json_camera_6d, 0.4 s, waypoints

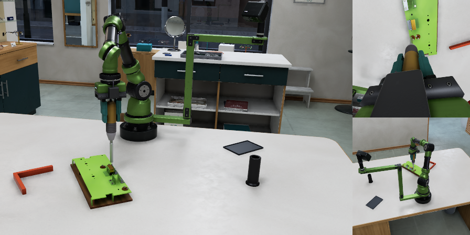R -221 2 1278, -3 96 29, -90 10 -41, 34. Camera 612, 4 -95 -31
{"arm": {"position": [-0.221, 0.002, 1.278], "rotation": [0.425, 0.276, -0.862, -0.905, 0.098, -0.415], "gripper": 0.034}}

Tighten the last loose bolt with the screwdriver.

{"arm": {"position": [-0.221, 0.009, 1.280], "rotation": [0.425, 0.276, -0.862, -0.905, 0.097, -0.415], "gripper": 0.000}}
